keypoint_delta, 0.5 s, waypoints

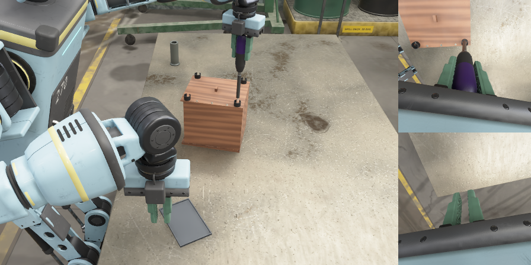R -71 570 498, 0 100 0, 100 0 -2, 13. L 125 521 1074, 0 100 0, 87 0 -49, 30. Base. Camera 881, 0 60 80, 100 0 0

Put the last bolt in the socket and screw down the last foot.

R500500500 L500512500474500515527500485 B500500500
